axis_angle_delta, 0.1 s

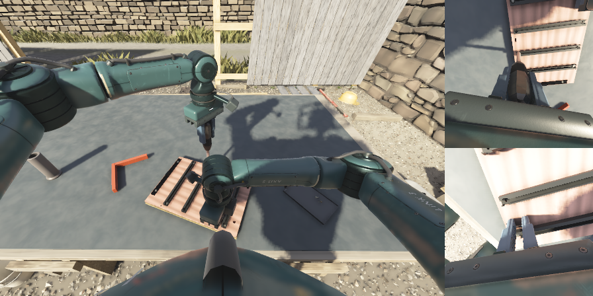R 327 12 31, 0 0 -100, 93 -38 0, 13. L 526 50 176, -1 0 -100, -77 64 1, 30. Base. Head 0 43. Camera 112 0 510, 73 0 -68, 0 -100 0

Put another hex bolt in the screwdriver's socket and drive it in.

right position: -0.1 0.0 -0.2; gripper: 1.0
left position: 0.0 0.0 0.1; rotation: -0.60 -0.78 0.19 0.1; gripper: 0.0
base: 0.0 0.0 0.0
head: -0.1 0.0
